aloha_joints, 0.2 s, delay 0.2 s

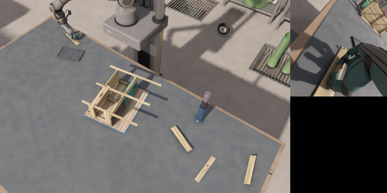R joints 39 71 -37 81 -122 -83 7, 267 -307 1, 0 1 -100, 25 97 1, 6, tips 15 27 90, 15 53 91, 5 38 53. Torso joints 572. Base. Camera 1033 854 1138, -48 -35 -81, -60 80 1
[0.681, 1.246, -0.641, 1.413, -2.124, -1.441, 0.122, 0.08, 0.015, 0.027, 0.090, 0.015, 0.053, 0.091, 0.005, 0.038, 0.053, 0.572, 0.000, 0.000, 0.000]

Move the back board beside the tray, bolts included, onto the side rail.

[0.663, 1.201, -0.656, 1.447, -2.137, -1.457, 0.126, 0.00, 0.015, 0.032, 0.089, 0.016, 0.048, 0.089, 0.005, 0.038, 0.053, 0.572, 0.000, 0.000, 0.000]
